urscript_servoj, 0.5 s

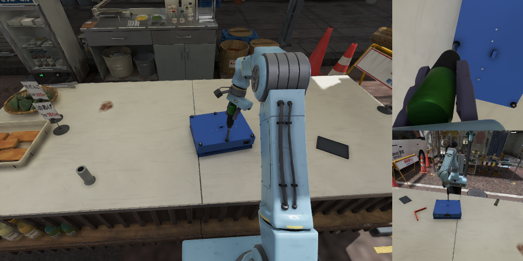R joints 3 44 -3 77 -7 87 18, 624 6 252, -20 27 -94, 83 56 -1, 30. Torso joints 546. Base. Camera 20 180 775, 69 -4 -72, -6 -100 0
servoj([0.0474, 0.7594, -0.0571, 1.3514, -0.1225, 1.5200, 0.3169])
rq_move(147)
set_torso([0.546])
set_base([0.000, 0.000, 0.0000])

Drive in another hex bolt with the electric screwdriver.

servoj([0.0476, 0.7618, -0.0561, 1.3633, -0.1097, 1.4940, 0.3194])
rq_move(255)
set_base([0.000, 0.000, -0.0001])
